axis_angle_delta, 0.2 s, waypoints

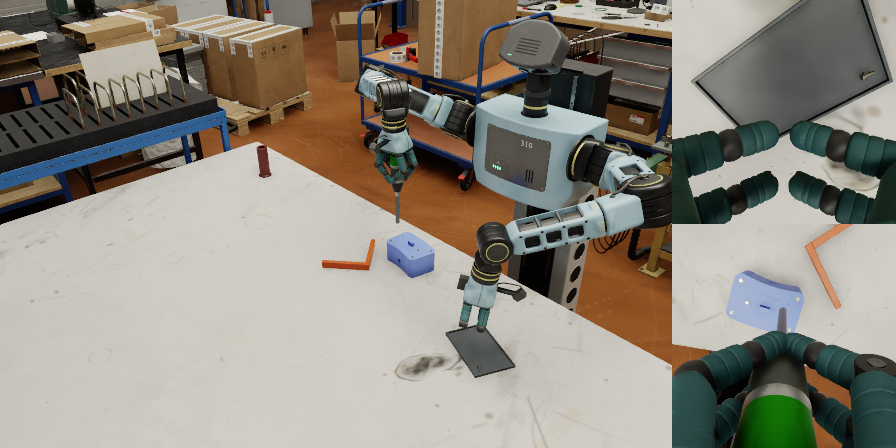R 418 -144 263, -4 0 -100, 17 -99 -1, 0, tips 20 -4 125, 19 6 126, -19 9 128, -19 -15 130. L 534 211 62, 10 -12 -99, 83 56 2, 5, tips 19 11 109, 19 -11 109, -19 -11 109, -19 11 109. Base. Camera 1352 833 929, -52 -69 -51, -78 63 -6

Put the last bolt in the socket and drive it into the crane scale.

right position: 0.0 0.0 0.1; rotation: -0.56 0.36 0.75 0.1; thumb: -0.2 1.4 -0.9; index: 0.0 -2.8 -2.0; middle: 0.0 -3.1 -2.3; ring: 0.0 3.7 -2.6
left position: 1.9 2.6 -0.5; rotation: 0.01 0.07 1.00 31.6; gripper: 0.4; thumb: 0.0 0.0 0.0; index: 0.0 0.0 0.0; middle: 0.0 0.0 0.0; ring: 0.0 0.0 0.0
base: 0.0 0.0 0.0
